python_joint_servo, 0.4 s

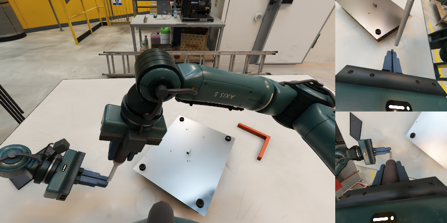R joints 82 13 -72 115 -95 83 90, 317 93 223, -1 42 -91, 18 -89 -41, 30. L joints 60 79 -90 122 -50 40 -81, 323 171 84, 1 -82 -57, -100 -2 0, 2. Torso joints 341. Base. Camera 114 -3 518, 76 -3 -65, -3 -100 0
right.servo_j([1.433, 0.222, -1.263, 2.009, -1.654, 1.451, 1.578])
right.gripper.move(0.030)
left.servo_j([1.051, 1.384, -1.567, 2.128, -0.881, 0.692, -1.419])
left.gripper.move(0.002)
torso.move(0.341)
base.move(0.000, 0.000, 0.000)

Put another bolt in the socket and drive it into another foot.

right.servo_j([1.419, 0.214, -1.281, 1.990, -1.676, 1.436, 1.564])
right.gripper.move(0.001)
left.gripper.move(0.000)
